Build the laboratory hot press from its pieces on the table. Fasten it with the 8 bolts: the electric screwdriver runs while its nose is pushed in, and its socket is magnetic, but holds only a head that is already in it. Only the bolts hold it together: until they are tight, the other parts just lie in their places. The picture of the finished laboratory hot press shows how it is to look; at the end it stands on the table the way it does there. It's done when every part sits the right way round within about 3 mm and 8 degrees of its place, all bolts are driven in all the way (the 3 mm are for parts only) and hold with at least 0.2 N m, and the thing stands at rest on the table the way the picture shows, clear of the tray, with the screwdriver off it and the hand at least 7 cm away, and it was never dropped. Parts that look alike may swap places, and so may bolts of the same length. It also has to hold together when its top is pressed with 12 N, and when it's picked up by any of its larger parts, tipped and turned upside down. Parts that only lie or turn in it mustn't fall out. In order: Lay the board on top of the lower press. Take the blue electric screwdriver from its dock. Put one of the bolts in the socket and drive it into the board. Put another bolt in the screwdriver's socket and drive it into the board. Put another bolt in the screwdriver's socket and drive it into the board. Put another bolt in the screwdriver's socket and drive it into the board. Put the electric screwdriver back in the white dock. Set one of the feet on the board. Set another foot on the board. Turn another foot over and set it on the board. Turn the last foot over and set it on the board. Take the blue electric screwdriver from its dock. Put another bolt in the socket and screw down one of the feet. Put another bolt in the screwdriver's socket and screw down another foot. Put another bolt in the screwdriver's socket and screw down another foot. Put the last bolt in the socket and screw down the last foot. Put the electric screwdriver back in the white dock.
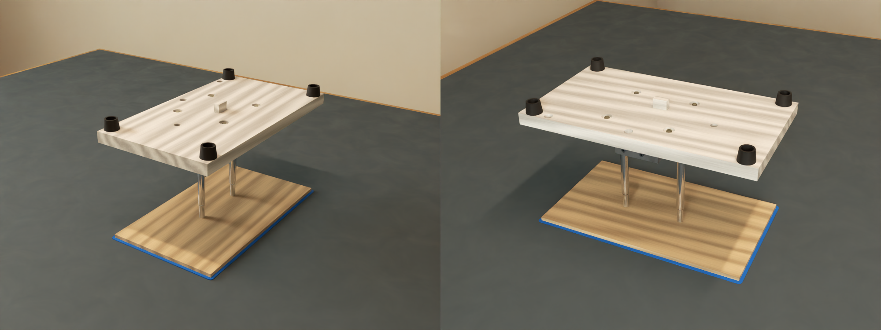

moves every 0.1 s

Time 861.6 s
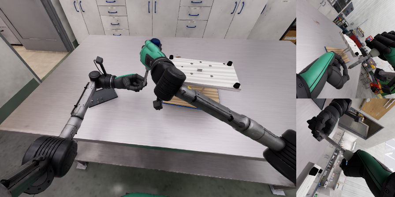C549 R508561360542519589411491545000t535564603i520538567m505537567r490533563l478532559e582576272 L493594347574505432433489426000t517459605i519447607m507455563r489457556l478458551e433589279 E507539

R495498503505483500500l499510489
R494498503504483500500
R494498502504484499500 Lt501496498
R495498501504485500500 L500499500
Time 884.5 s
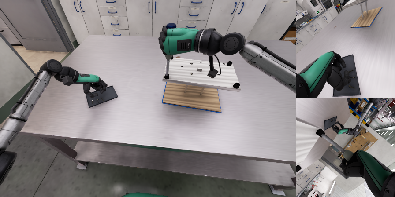C549 R512551366470509595406517469000t535564603i520538567m505537567r491533562l478532559e603556268 L437615359514598489427502432003t518467606i518439608m507457574r491460566l479461559e401581268 E507539

hold
hold
Rm501507493
hold
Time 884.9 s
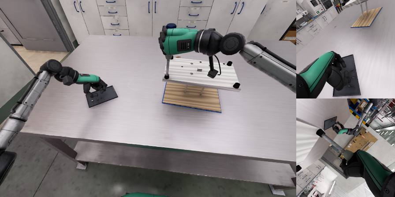C549 R512551366470509595406517469000t535564603i520538567m506537567r491533562l478532559e603556268 L437615359514598489427502432003t518467606i518439608m507457574r491460566l479461559e401581268 E507539

hold
Rl500510488
hold
Re478546494
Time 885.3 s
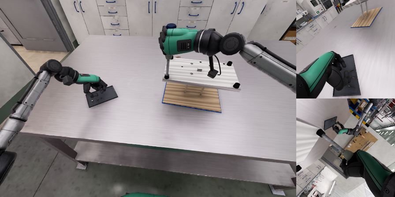C549 R512551366470509595406517469000t535564603i520538567m506537567r491533562l478532559e603556268 L437615359514598489427502432003t518467606i518439608m507457574r491460566l479461559e401581268 E507539

R500506500m500508493
Ri501508489
Rm499508493
hold
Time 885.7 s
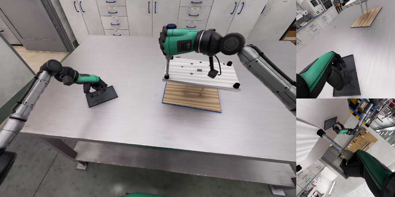C549 R513551366470509595406517469000t535564603i520539567m506537567r491533562l478532559e598567267 L437615359514598489427502432003t518467606i518439608m507457574r491460566l479461559e401581268 E507539

hold
hold
hold
R499506500
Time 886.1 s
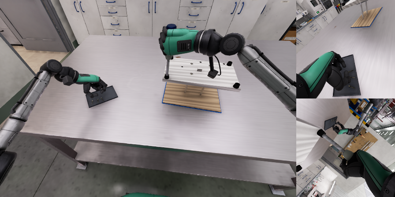C549 R513551366470509595406517469000t535564603i520539567m505537567r491533562l478532559e598567267 L437615359514598489427502432003t518467606i518439608m507457574r491460566l479461559e401581268 E507539

hold
Rm500508494
hold
hold
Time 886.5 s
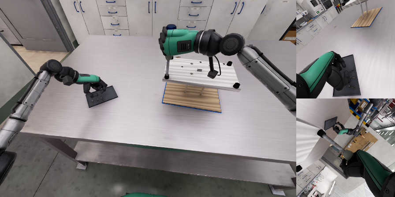C549 R513551366470509595406517469000t535564603i520539567m505537567r491533562l478532559e598567267 L437615359514598489427502432003t518467606i518439608m507457574r491460566l479461559e401581268 E507539

hold
Re496510497
hold
R499506500
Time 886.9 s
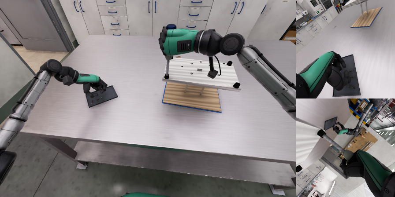C549 R513551366470509595406517469000t535564603i520539567m505537567r491533562l478532559e597568267 L437615359514598489427502432003t518467606i518439608m507457574r491460566l479461559e401581268 E507539

Rl500510489
hold
hold
R499506500
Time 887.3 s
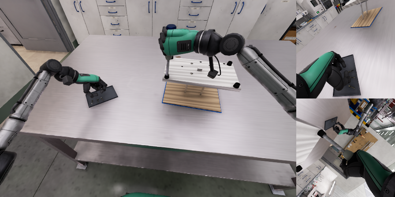C549 R513552366470509595406517469000t535564603i520539567m505537567r491533562l478532559e597568267 L437615359514598489427502432003t518467606i518439608m507457574r491460566l479461559e401581268 E507539

hold
hold
Rm500507493
hold
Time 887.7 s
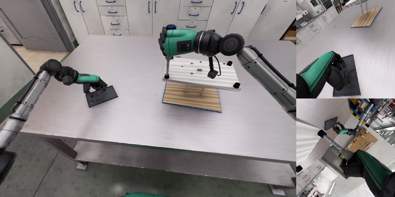C549 R513552366470509595406517469000t535564603i520539567m505537567r491533562l478532559e597568267 L437615359514598489427502432003t518467606i518439608m507457574r491460566l479461559e401581268 E507539

R499506500
hold
hold
hold
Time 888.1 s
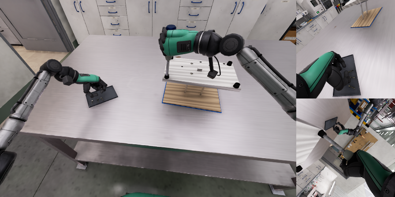C549 R513552366470509595406517469000t535564603i520539567m506537567r491533562l478532559e597569267 L437615359514598489427502432003t518467606i518439608m507457574r491460566l479461559e401581268 E507539

Rl499509488
hold
hold
hold
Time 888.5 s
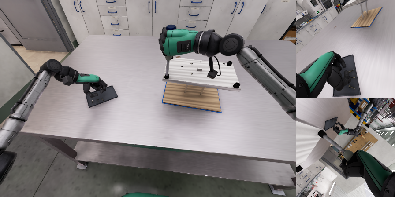C549 R512552366470509595406517469000t535564603i520539567m506537567r491533562l478532559e597569267 L437615359514598489427502432003t518467606i518439608m507457574r491460566l479461559e401581268 E507539

hold
hold
hold
hold
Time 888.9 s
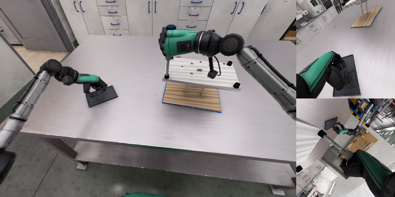C549 R513552366470509595406517469000t535564603i520539567m506537567r491533562l478532559e597569267 L437615359514598489427502432003t518467606i518439608m507457574r491460566l479461559e401581268 E507539

hold
hold
hold
Rl500510488
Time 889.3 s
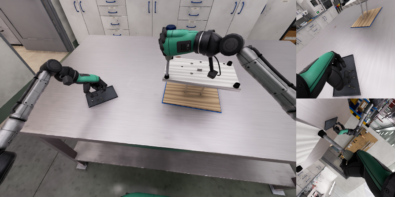C549 R513552366470509595406517469000t535564603i520539567m506537567r491533562l478532559e597569267 L437615359514598489427502432003t518467606i518439608m507457574r491460566l479461559e401581268 E507539

hold
hold
hold
Ri500507488
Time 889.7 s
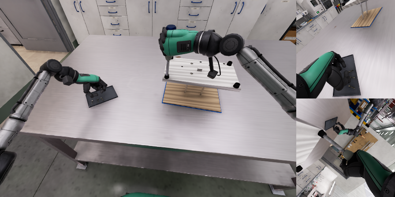C549 R513552366470509595406517469000t535564603i520539567m506537567r491533562l478532559e597569267 L437615359514598489427502432003t518467606i518439608m507457574r491460566l479461559e401581268 E507539

L500501500
L502506500498500501500
L504512499497501503500
L504514499497501504500
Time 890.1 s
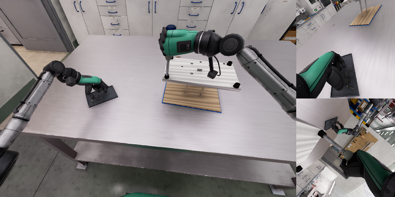C549 R513552366470509595406517469000t535564603i520538567m506537567r491533562l478532559e597569267 L438618358511598486426499433003t518467606i518439608m507457574r491460566l479461559e402581269 E507539

Rm499508494 L503512499497500503500
Rl500510489 L502509500497500502500
L501508501498500502500
L500506501499501502500
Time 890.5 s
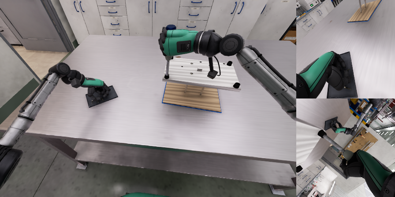C549 R513552366470509595406517469000t535564603i520538567m505537567r491533562l478532559e597569267 L439622358508598482426494433003t518467606i518439608m507457574r491460566l479461559e403581270 E507539

Rm500508494 L500505500499500502500
Rr498509496 L500503500499500501500
hold
hold
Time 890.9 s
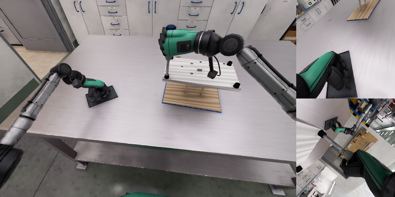C549 R512552366470509595406517469000t535564603i520538567m505537567r490533562l478532559e597569267 L438623358507598481426492433003t518467606i518439608m507457574r491460566l479461559e403581271 E507539

Ri501507489
hold
hold
hold
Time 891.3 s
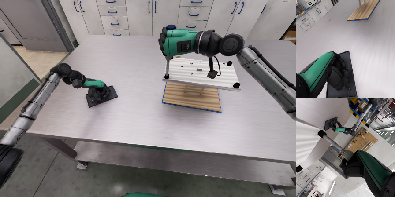C549 R512552366470509595406517469000t535564603i520538567m505537567r490533562l478532559e597569267 L438623358507598481426492433003t518467606i518439608m507457574r491460566l479461559e403581271 E507539

hold
Rm501507493r499510496
L500501500
L500502500
L500503500
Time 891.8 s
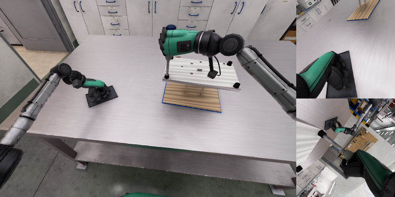C549 R513552366470509595406517469000t535564603i520538567m506537567r490533562l478532559e597569267 L439623358507598482426492433003t518467606i518440607m507457574r491460566l479461559e403581271 E507539

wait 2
Rm499508494r499510496 Lt500499500
Ri500507489 Lt500496499i500502500m500500498r499500499l500500499
Lt500495498i501504499m500500497r500500497l500500497
Lm500500497r500500497l501500497
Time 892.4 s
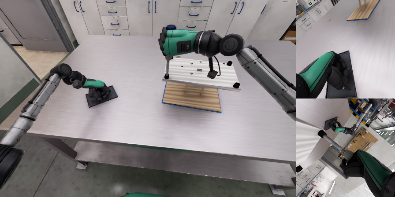C549 R512552366470509595406517469000t535564603i520538567m505537567r491533562l478532559e597569267 L438623358507598482426492433000t518463605i519443606m507457572r490460564l479461557e403581271 E507539

L500502500m500500497r500500497
Lt500498500i500502500m500500497r500500497l501499498
Lt500498500i500502500m500500497r500500497l500500498
L500502500i500502500m500500497r500500497l500500498
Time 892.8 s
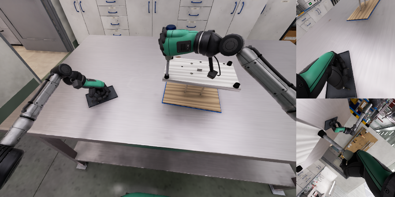C549 R512552366470509595406517469000t535564603i520538567m505537567r491533562l478532559e597569267 L439624358507598482426492433000t518460604i519445606m507457568r490460560l479461555e403582271 E507539

Lt500498500i500502500m500500497r500499497l500500498
Lt500498500i500503500m500500497l500499498
Lt500497499m500500497r500499498l500499498
Li500503499m500499498
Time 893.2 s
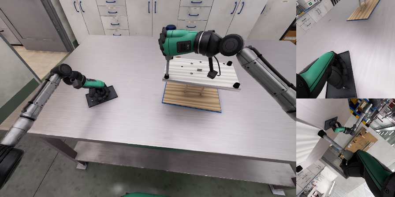C549 R512552366470509595406517469000t535564603i520538567m505537567r491533562l478532559e597569267 L439624358507598482426493433000t518459605i519446606m507457564r490459557l479460552e404582271 E507539

Lt500497499r499499499l500499499
Lm500499499
Rm500507493 Lr499499499l500499499
Li500504499r500499499
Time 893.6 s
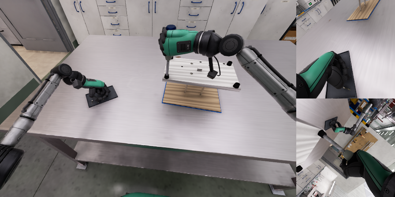C549 R512552366470509595406517469000t535564603i520538567m505537567r491533562l478532559e596569267 L439624358507598482426493433000t518459605i519446606m507455563r490458556l478458551e404582271 E507539

Lr500499499
hold
Lt501496498i501504498
hold
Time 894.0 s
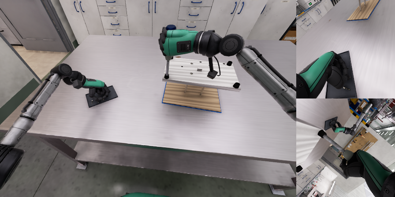C549 R512552366470509595406517469000t535564603i520538567m505537567r491533562l478532559e596569267 L439623358507598482426493433000t518459605i519446607m507455563r490457556l478458551e404582271 E507539

Lt500496498
hold
Rr499510497
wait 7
Rm501508494
hold
Rm500508494
Ri501507489l499510489
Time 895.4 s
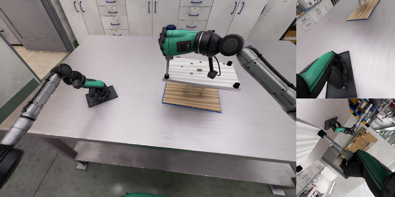C549 R512552366470509595406517469000t535564603i520538567m506537567r491533562l478532559e597569267 L439623358507598482426493433000t518459605i519446607m507455563r490457556l478458551e404582271 E507539

hold
hold
hold
hold
